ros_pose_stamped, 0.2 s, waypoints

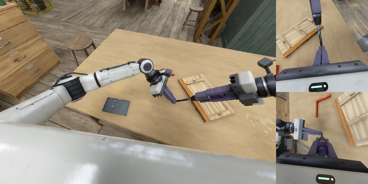R 397 -235 173, 17 59 -79, -14 -78 -61, 29. L 424 -147 71, -18 -68 -71, -96 26 0, 1. Base. Camera 140 10 553, 54 8 -84, 14 -99 0
right_pose: {position: {x: 0.3967, y: -0.2349, z: 0.1733}, orientation: {x: -0.942, y: 0.093, z: -0.061, w: 0.317}}
right_gripper: {position: 0.0294}
left_pose: {position: {x: 0.4241, y: -0.1474, z: 0.0708}, orientation: {x: 0.561, y: -0.736, z: 0.231, w: 0.300}}
left_gripper: {position: 0.0014}
base: {forward: 0.0000, left: 0.0000, turn_left: 0.000}

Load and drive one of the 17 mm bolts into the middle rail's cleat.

right_pose: {position: {x: 0.3967, y: -0.2338, z: 0.1732}, orientation: {x: -0.927, y: 0.195, z: -0.022, w: 0.321}}
right_gripper: {position: 0.0000}
left_pose: {position: {x: 0.4235, y: -0.1487, z: 0.0724}, orientation: {x: 0.560, y: -0.735, z: 0.233, w: 0.302}}
left_gripper: {position: 0.0003}
